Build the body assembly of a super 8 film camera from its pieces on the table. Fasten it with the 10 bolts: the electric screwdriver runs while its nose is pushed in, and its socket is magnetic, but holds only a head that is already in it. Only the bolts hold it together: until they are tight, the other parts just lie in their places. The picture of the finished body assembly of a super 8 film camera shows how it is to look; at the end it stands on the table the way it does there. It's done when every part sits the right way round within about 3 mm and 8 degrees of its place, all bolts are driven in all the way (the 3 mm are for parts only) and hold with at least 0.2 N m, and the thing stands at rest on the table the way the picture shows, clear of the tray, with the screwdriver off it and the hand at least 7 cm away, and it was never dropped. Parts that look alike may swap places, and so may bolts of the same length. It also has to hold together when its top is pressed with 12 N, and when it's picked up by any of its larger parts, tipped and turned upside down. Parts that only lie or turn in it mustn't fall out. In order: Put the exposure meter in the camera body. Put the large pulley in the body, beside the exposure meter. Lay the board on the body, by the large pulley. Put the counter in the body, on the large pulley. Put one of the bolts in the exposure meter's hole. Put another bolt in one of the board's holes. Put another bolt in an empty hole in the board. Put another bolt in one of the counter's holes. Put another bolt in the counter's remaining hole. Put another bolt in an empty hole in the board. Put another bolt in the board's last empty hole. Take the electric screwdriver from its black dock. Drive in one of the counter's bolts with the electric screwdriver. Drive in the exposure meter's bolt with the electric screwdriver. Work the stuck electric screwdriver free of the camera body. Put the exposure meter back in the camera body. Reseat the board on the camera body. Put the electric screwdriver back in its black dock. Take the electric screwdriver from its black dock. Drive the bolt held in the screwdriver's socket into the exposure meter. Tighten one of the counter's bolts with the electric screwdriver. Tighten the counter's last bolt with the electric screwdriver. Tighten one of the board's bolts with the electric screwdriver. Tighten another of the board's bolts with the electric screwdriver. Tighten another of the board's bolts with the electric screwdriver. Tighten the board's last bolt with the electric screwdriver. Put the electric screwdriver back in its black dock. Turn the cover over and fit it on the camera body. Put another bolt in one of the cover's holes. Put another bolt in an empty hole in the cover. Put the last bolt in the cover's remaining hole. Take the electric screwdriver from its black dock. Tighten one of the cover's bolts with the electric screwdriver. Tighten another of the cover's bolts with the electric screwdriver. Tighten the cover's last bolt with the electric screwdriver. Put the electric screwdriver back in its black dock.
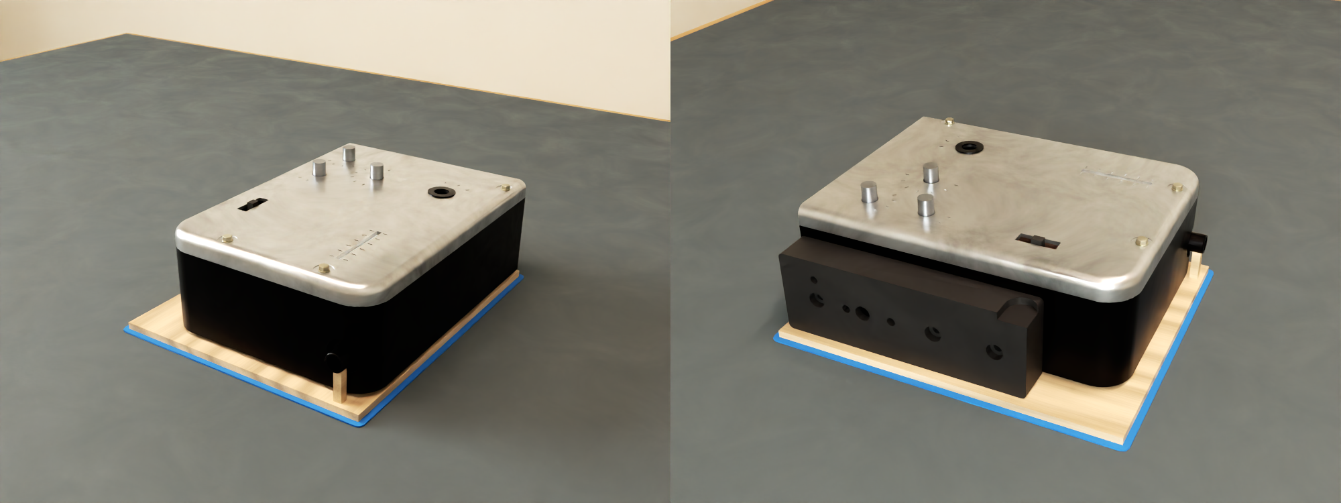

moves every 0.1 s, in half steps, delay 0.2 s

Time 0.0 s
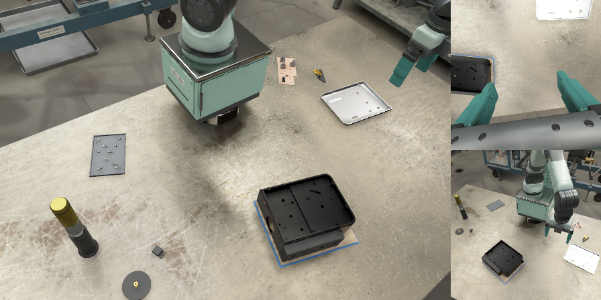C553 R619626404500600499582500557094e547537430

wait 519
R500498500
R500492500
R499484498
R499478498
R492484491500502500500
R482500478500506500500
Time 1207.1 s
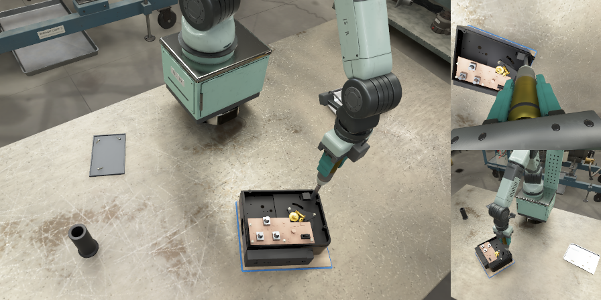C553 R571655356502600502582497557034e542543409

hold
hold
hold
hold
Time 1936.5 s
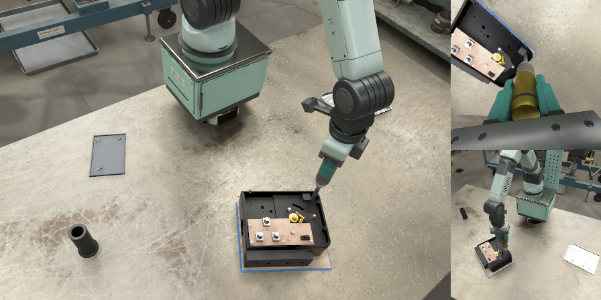C553 R569652353509599504557492582033e532540404

hold
hold
hold
hold
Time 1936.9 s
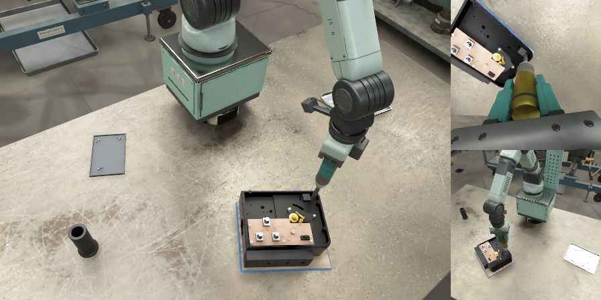C553 R569652353510599504557491582033e532540404

hold
hold
hold
hold
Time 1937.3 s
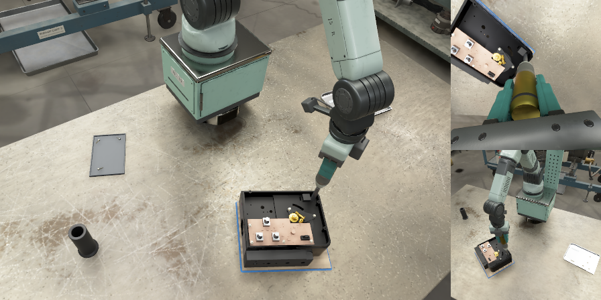C553 R570652353509599504557492582033e532540404

hold
hold
hold
hold
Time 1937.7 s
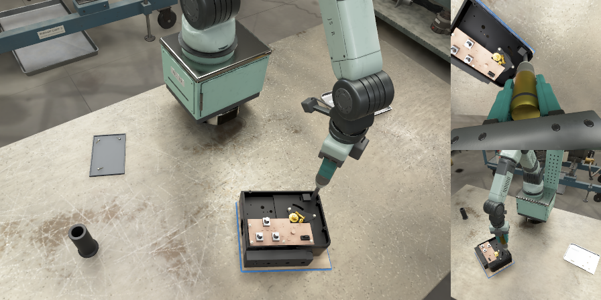C553 R569652353510599504557492582033e532540404

hold
hold
hold
hold
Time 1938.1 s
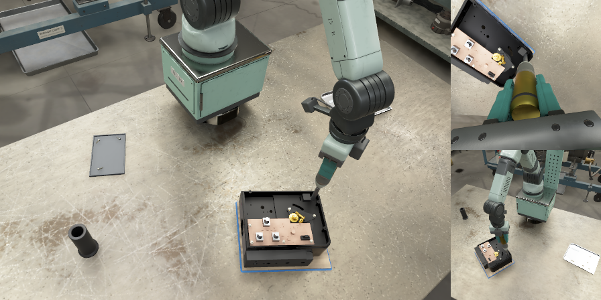C553 R569652353509599504557492582033e532540404

hold
hold
hold
hold
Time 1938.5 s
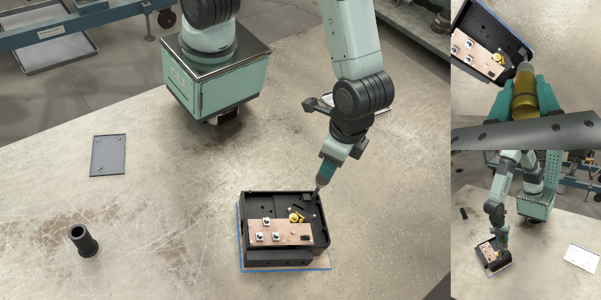C553 R569652353509599504557492582033e532540404

hold
hold
hold
hold
